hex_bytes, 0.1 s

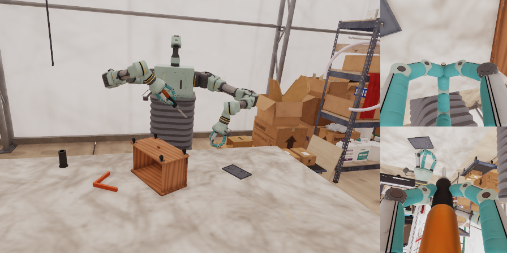R -83 315 1372, 67 71 22, -8 -23 97, 22, tips 0 -20 144, 16 9 144, -17 9 144. L 166 562 1370, -32 94 -8, -52 -25 -82, 0, tips 0 7 133, 6 -4 133, -6 -4 132. Base. Camera 705, 2 31 95, 100 -6 0

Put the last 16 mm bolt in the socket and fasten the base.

800800800800800800F2680080080080080080080080080077C8727B87C87FC9ADFFF800800800800800800800800800800800800
